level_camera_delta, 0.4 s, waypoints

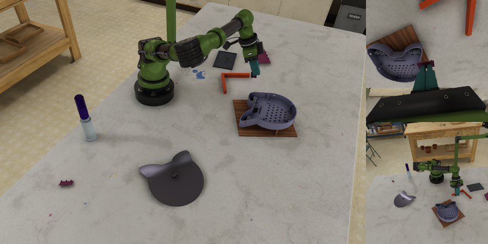R 300 672 971, 37 92 -10, 19 3 98, 5. Camera 811, 1 70 71, 100 -1 0

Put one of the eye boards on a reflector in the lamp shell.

R512530446501520495495
